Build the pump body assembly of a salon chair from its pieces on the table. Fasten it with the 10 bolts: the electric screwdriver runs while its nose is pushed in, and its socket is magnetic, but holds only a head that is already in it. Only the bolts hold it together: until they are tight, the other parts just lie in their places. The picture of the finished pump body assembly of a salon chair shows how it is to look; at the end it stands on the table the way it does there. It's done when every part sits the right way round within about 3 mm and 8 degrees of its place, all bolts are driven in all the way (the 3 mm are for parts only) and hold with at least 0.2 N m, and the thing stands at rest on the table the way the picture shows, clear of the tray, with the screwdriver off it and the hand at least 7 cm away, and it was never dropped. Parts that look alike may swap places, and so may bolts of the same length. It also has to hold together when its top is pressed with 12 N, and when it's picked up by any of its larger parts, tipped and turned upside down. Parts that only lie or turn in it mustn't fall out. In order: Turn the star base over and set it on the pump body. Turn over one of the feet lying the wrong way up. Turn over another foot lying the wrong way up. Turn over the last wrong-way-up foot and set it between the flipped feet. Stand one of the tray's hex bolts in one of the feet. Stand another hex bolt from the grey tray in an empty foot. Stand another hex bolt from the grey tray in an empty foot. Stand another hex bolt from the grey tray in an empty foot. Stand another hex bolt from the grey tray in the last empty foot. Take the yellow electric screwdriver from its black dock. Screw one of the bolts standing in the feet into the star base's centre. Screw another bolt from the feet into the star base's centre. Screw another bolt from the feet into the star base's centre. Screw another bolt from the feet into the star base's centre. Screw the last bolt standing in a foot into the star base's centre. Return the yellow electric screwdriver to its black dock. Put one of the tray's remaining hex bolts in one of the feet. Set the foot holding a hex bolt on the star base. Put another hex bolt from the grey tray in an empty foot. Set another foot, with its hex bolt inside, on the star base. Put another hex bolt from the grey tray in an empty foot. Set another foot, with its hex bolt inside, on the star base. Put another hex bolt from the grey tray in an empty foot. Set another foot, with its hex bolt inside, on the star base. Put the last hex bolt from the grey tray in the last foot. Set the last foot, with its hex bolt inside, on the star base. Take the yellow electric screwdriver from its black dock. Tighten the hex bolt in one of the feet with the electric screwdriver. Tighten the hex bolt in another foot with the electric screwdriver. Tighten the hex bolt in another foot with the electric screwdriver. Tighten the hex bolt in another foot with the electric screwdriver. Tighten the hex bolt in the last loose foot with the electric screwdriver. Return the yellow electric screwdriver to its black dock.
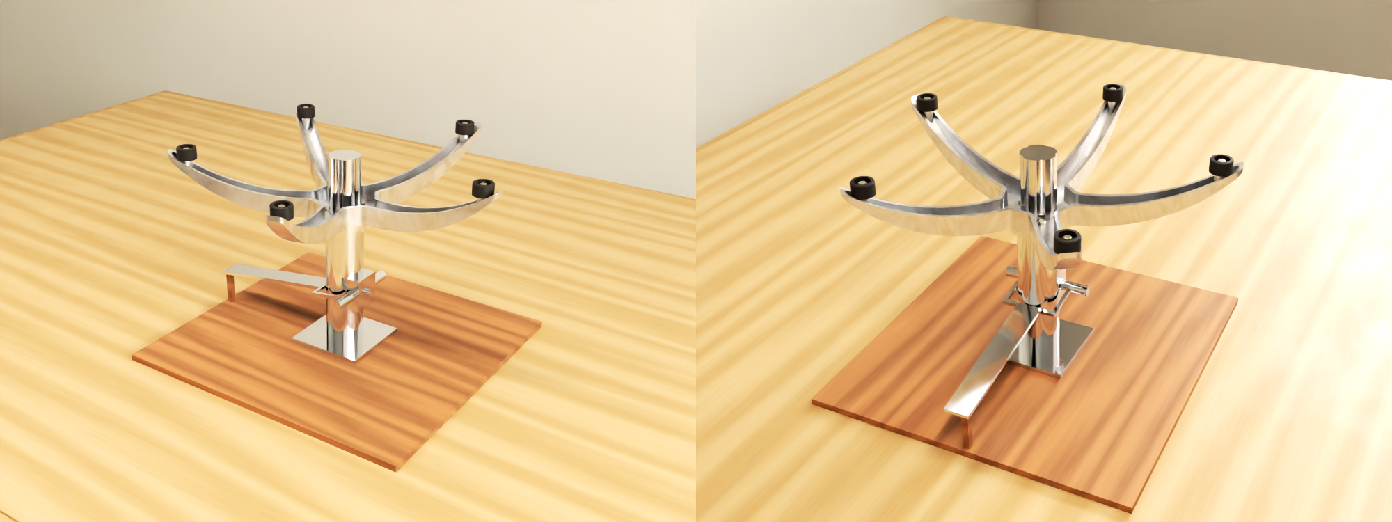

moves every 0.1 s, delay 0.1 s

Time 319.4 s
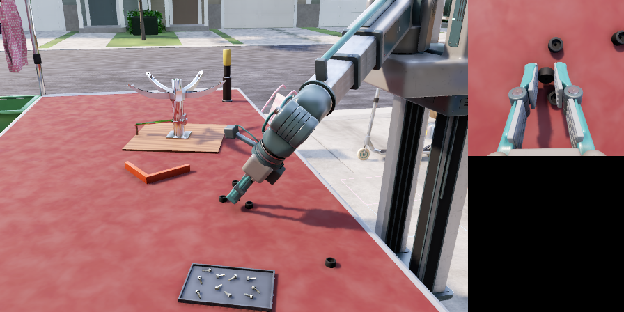C522 R504605462447578534543490590018e546554462

R497500535506491535500
R498503535505491529500
R499506531504492522500
R500510523
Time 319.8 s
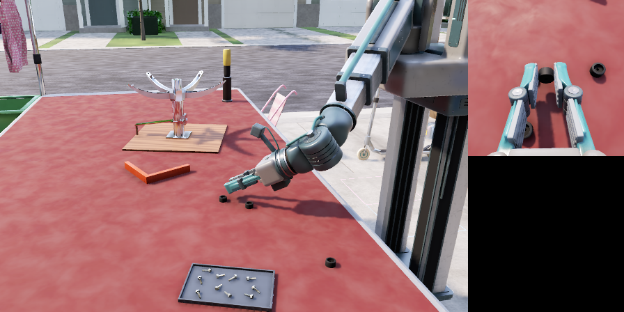C522 R503605474419548533538500593018e560568473

R500511514501497507500
R500509507501499502500
hold
hold
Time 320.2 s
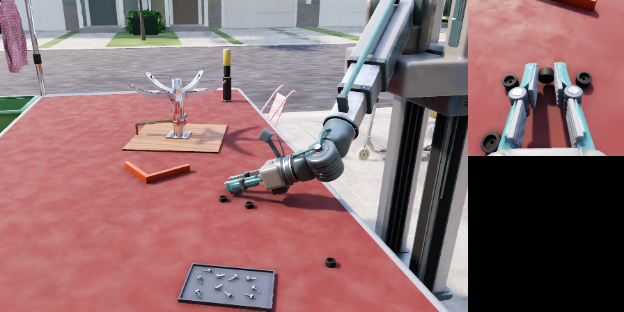C522 R503609480412537530533502594018e563575480

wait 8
R500501500
hold
R500502499
R500502499
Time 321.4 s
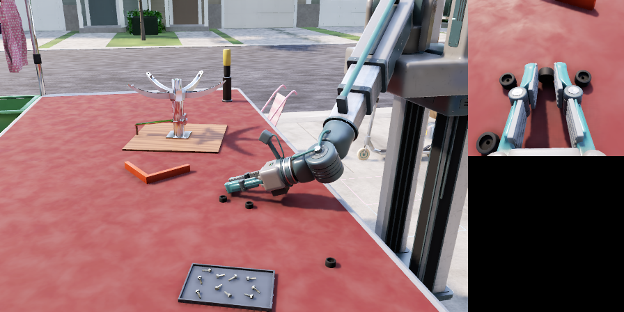C522 R503609480412537530533502594018e563576480

R500503499
R500503500
R500503500
R500503500
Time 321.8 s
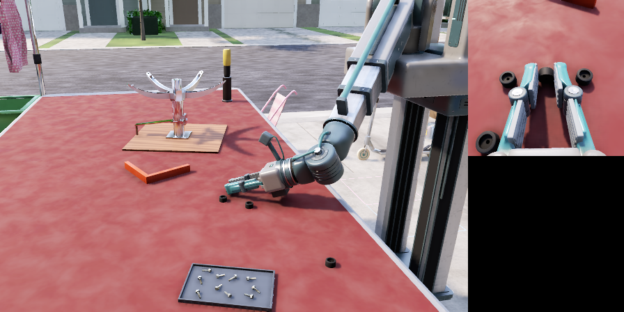C522 R503610480412537530533502594018e563577480

R500500500
hold
hold
hold
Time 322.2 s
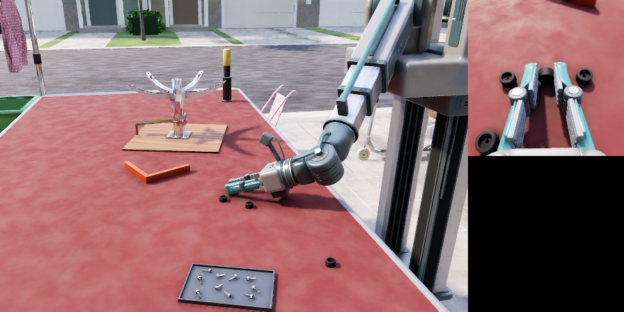C522 R503610480412537530533502594018e563577480

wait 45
R500500500500500500514
R500500500500500500507
hold
hold
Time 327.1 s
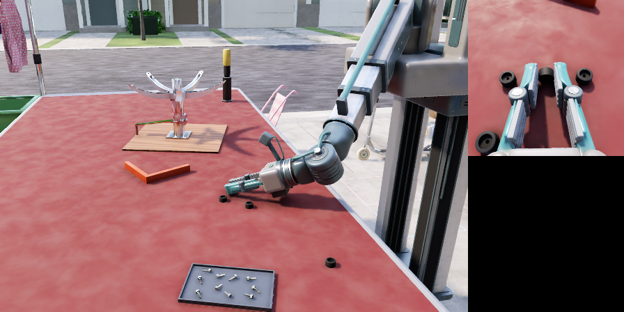C522 R503610480412537530533502594026e563577480

hold
R499499500497500494500
R499498501495500488500
R498496501492500480500
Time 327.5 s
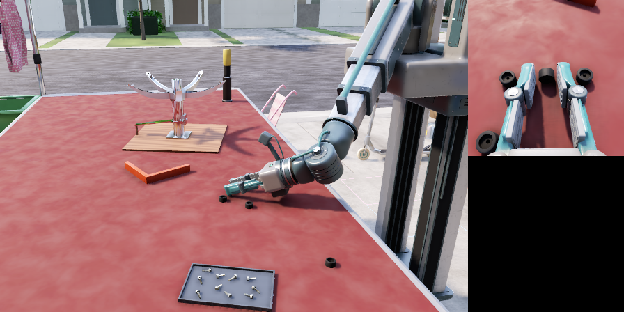C522 R503610480414542530534502594025e562574480

R497496501490500474500
R496496501489500470500
R495496502487500467500
R495497502486500464500
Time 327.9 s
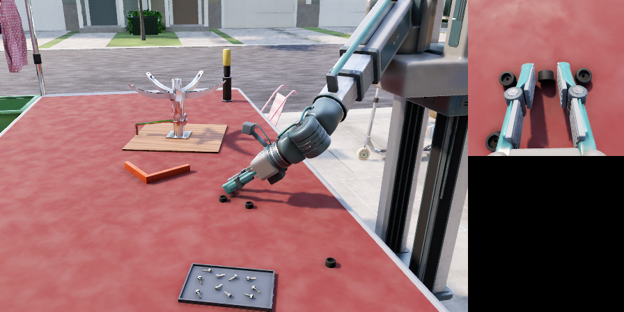C522 R501608480432569524535501594025e553560484

R494498502485500462500
R494499501485500461500
R493501500485499461500
R494502500485499461500
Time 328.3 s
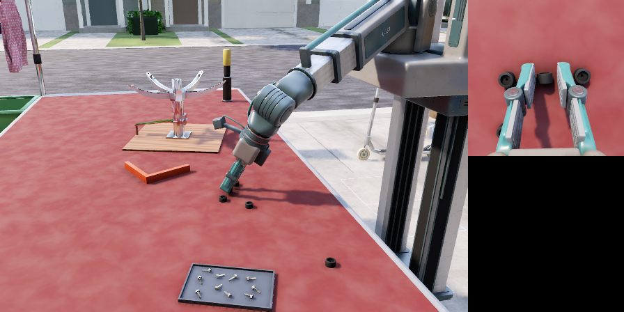C522 R499608481466593512536501593025e535549490

R494503500485499462500
R495503500486500464500
R495504501487500467500
R496504501489500471500
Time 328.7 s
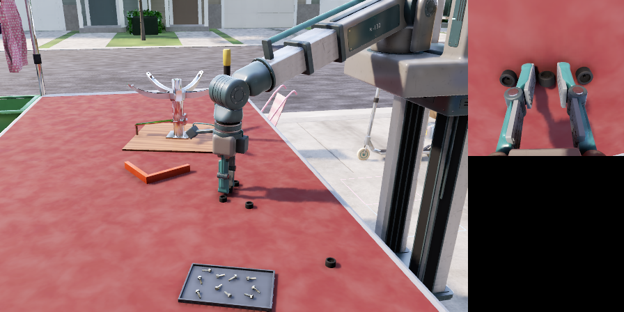C522 R497609482501600499535500594025e518547495

R496504501490500475500
R498503500494500483500
R499501500496500490489
hold
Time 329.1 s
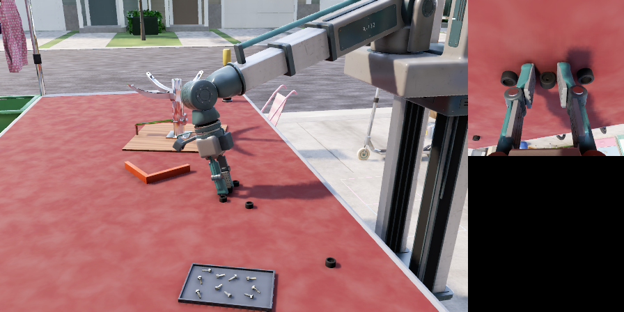C522 R495610482527596490535500594025e502550499

R500501500
R500501500500500500500
hold
hold
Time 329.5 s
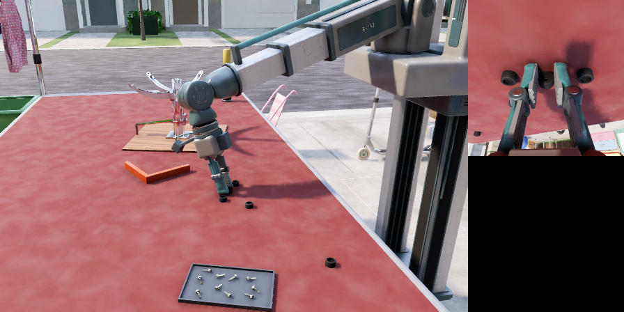C522 R495610482529595489535500594018e500551500

R500501500500500500495
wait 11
R500500500
R500499500
R501498500502500505500
R501497500504500511500
R502496499507500518500
R503495499509500524500
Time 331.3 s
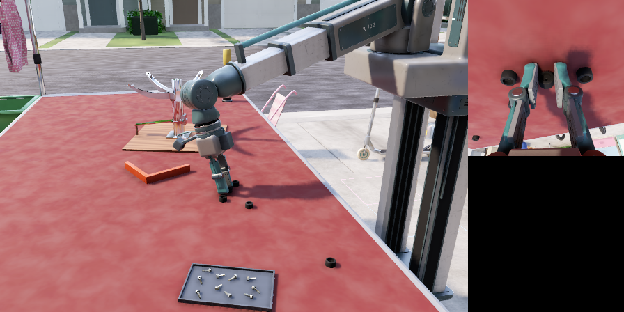C522 R495609482523597491535500594018e502550499

R503494498511500529500
R503494498512500533500
R504495498513500536500
R504496499514500538500
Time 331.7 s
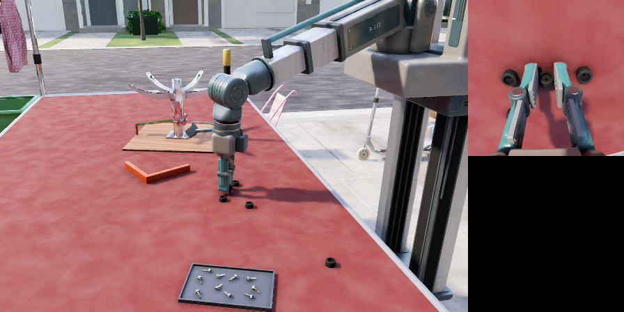C522 R497608482492600503535500594018e517546495

R505497499514500539500
R506498498514499540500
R506500497514499539500
R506501497514499538500
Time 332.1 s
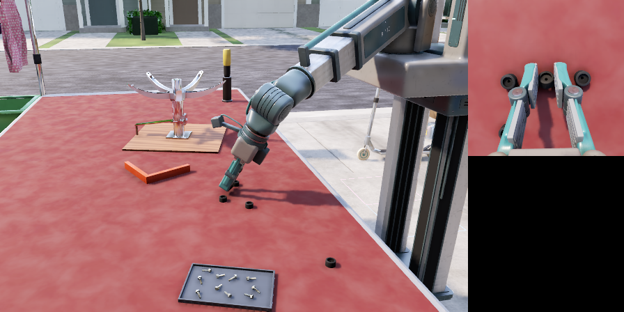C522 R499607481452586517535501594018e539550489

R505502497513499536500
R504503497512499534500
R504504498511500531500
R503504498510500527500
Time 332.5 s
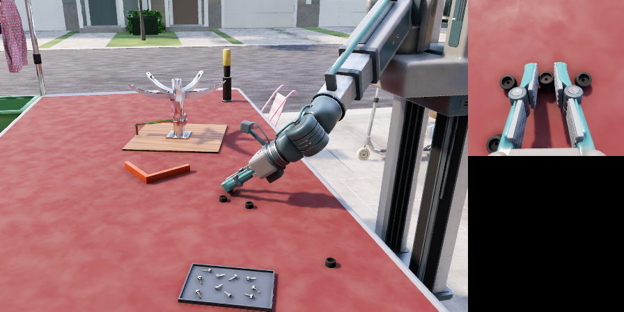C522 R501609480421554527534502594018e558567482

R502503499507500520500
R501501499504500512500
hold
hold
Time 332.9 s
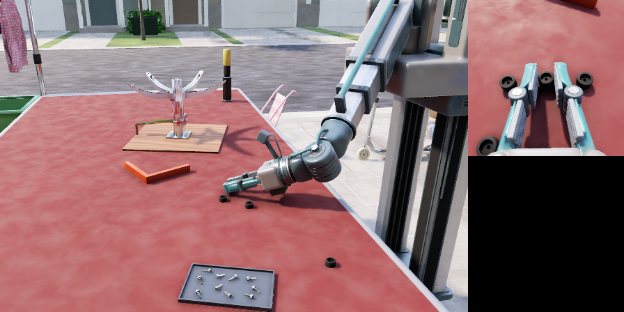C522 R502609480413538530534502594018e562575480

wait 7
R500501500
R500502500
R500503500
R500503500
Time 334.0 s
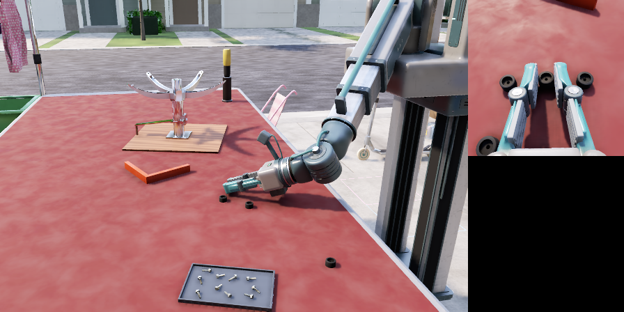C522 R502610480412538530534502594018e562576480

R500503500
R500503500
R500500500
hold
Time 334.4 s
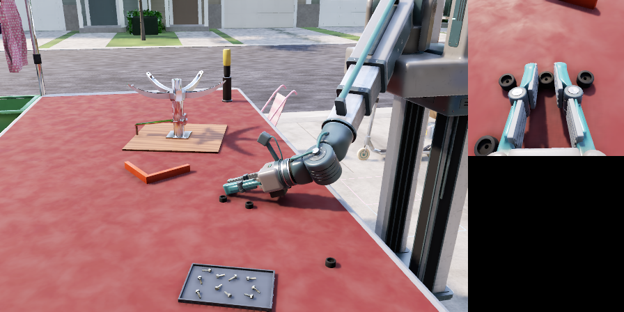C522 R502610480412537530533502594018e562577480

hold
hold
hold
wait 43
R500500500500500500514
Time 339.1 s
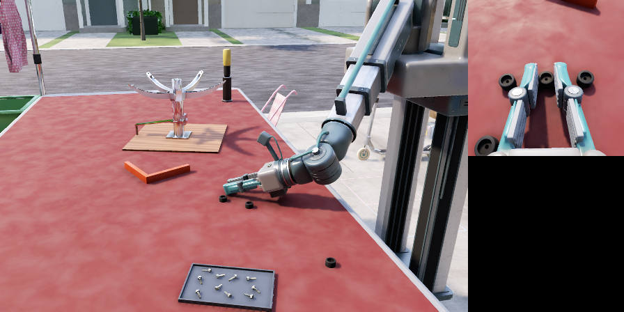C522 R502610480412538530534502594018e562577480

R500500500500500500509
hold
hold
hold
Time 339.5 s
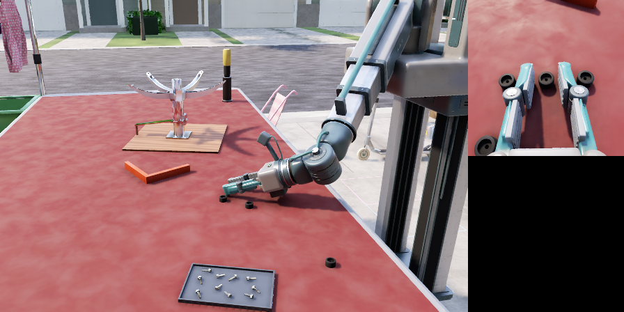C522 R502610480412538530534502594027e562577480

hold
R500499500
R501496500
R502492499
R504488499
R504487499
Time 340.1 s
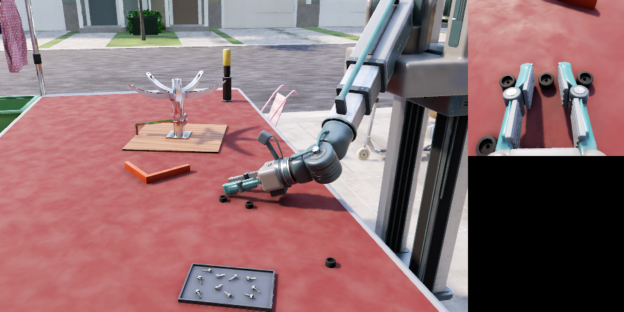C522 R502609480412538530534502594027e562576480

R503491499
hold
hold
hold
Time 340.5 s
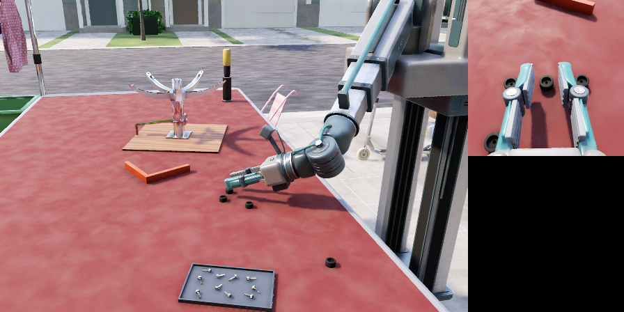C522 R503606479412538530534502594027e563573480

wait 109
R500497499
R499490495498500500500
R498482487495502500540
R498480474488505499540
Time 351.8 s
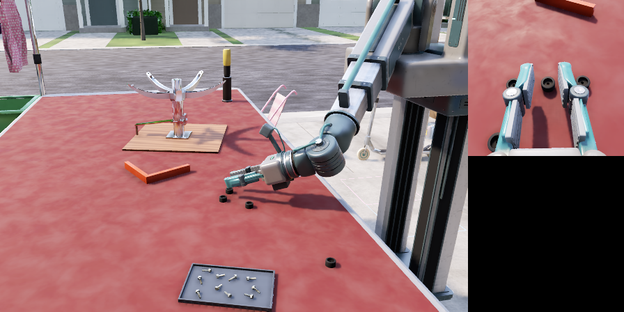C522 R503604479412538530534503594027e563572480

R498481462482509497540
R498484453476514494540
R499486450472517492540
R499489450470520490536
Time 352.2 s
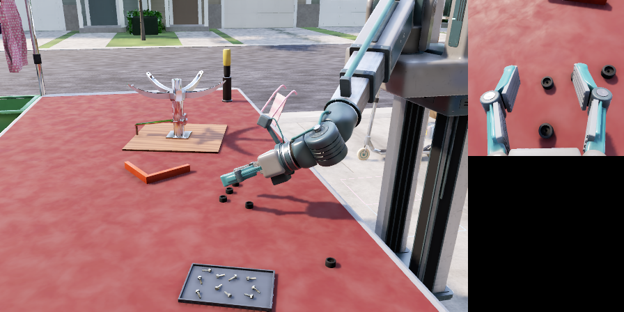C522 R503598465419550531546522586070e559561467

R500491451469522488500
R499492451470524486500
R499492451471524485500
R498492452472525484500
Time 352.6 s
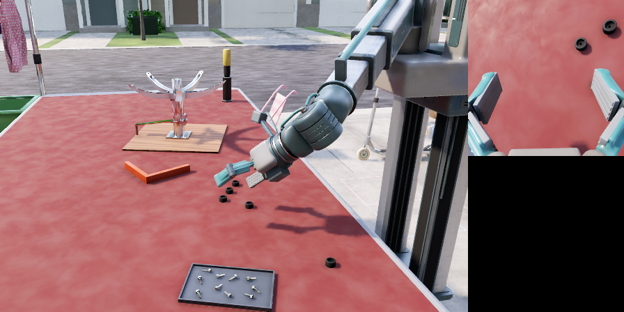C522 R503595450435570529570539560096e550549453

R498493452473526483500
R498494452474526481500
R499494450475526480500
R500493448476526479500
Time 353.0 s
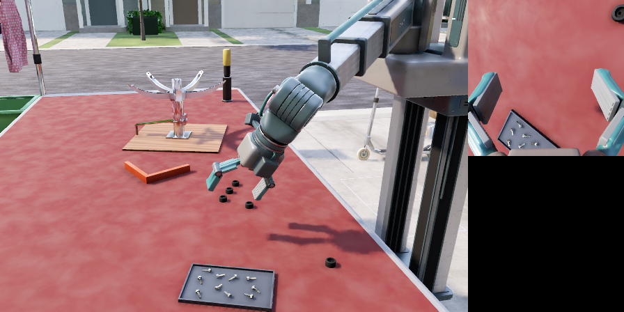C522 R502593436456587523588537531096e541541445

R501492446478525478500
R501490444481523478500
R500491445484519480500
R499492449488515483500
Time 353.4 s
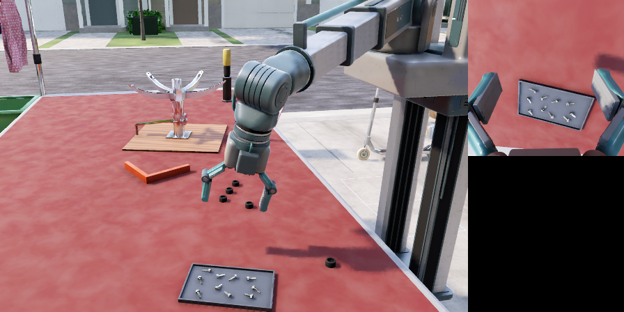C522 R502590419482598510598518498096e527533435

R499496456491511487500
R499501466494507491500
R500504476496504494500
R500504487
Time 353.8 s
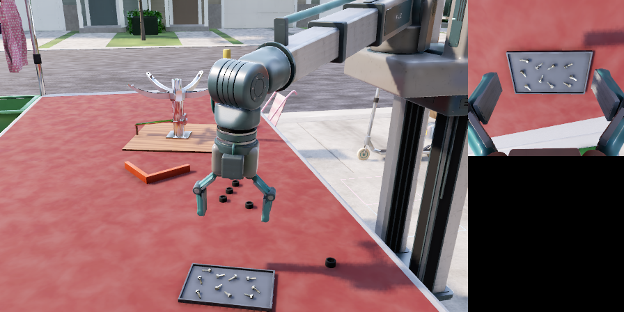C522 R502589405498600501599502485096e517531424

hold
hold
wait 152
R499500499500500500460
R495500494502497501460
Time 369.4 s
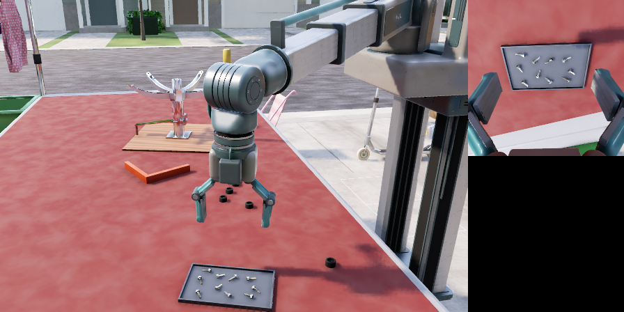C522 R502590403499600500599501484096e516532423

R490500488504492501460
R483507481510484503500
R478515477515475504460
R475523475520470504460
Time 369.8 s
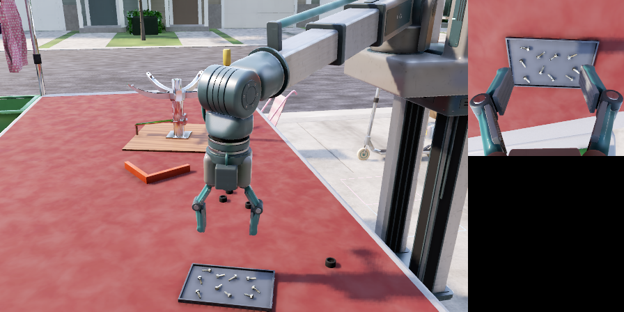C522 R498591399496600508600504498057e514533414

R475526476522467503460
R476527477521470502500
R479527479519474501500
R483526485514482501500
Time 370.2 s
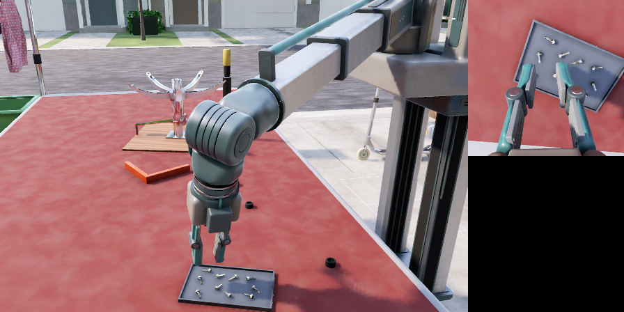C522 R490600391487595528594503533018e510543396

R489525490509489500500
R495517495
R498509498
hold
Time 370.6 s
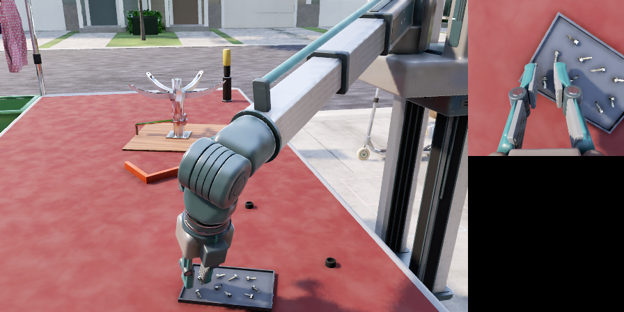C522 R487606388484593534591501542018e509550390

R500501500
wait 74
R500500500500500500492
R500500499504501503500
R500501498511502506500
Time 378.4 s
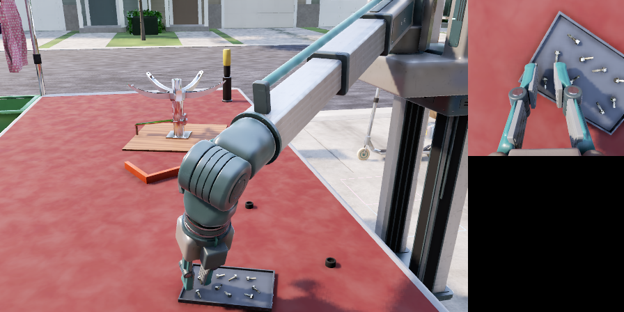C522 R487606388484593534591501542017e509550390

R500503497513503507500
R500505497
R500505499
R500504500
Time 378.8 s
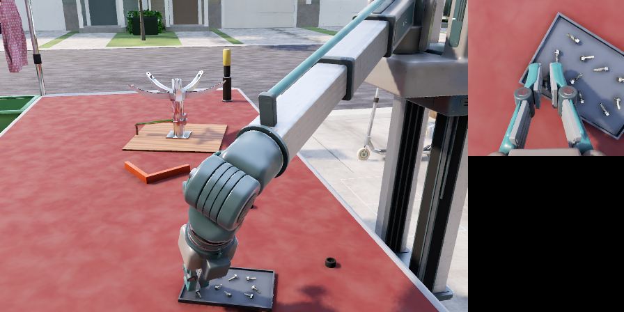C522 R488607387479587544592502540009e511554383

R500503500
R500503499
hold
R500502500
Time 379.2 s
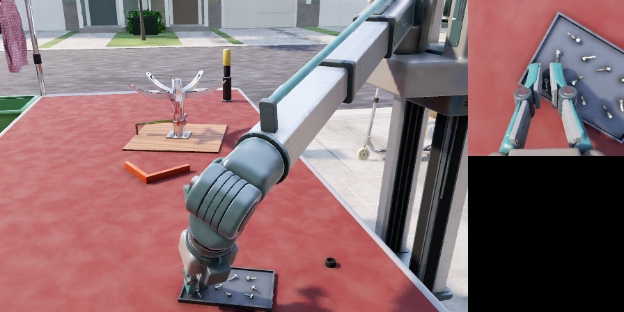C522 R488608387479587545592502539009e511556383

R500502500
R500502500
R500502500
R500502500
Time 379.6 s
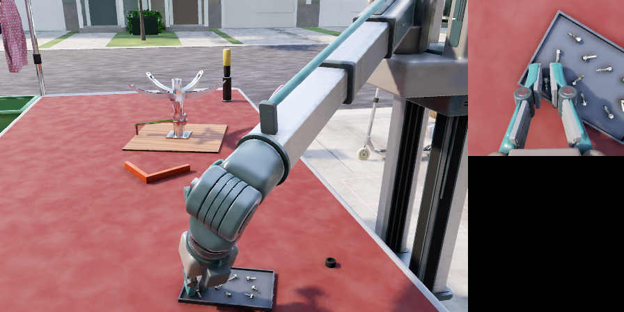C522 R488609387479587545592502539009e511556383

R500503500
R500500500
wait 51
R500501500501500500500
R500501499501500499491
hold
hold
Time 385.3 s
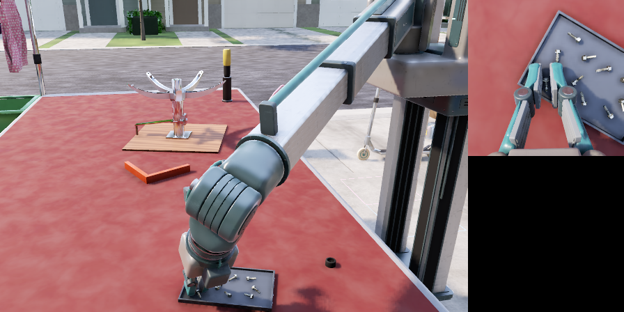C522 R488609387479587546592501539009e511556382

hold
R500501500
hold
hold
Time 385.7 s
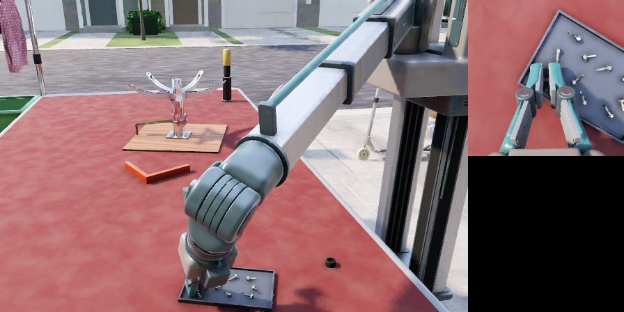C522 R488609387480587546592501539006e511556382

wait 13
R503495501
R507487501500499500500
R520482502499496500500
R533482503499492500500
R546487503498487500500
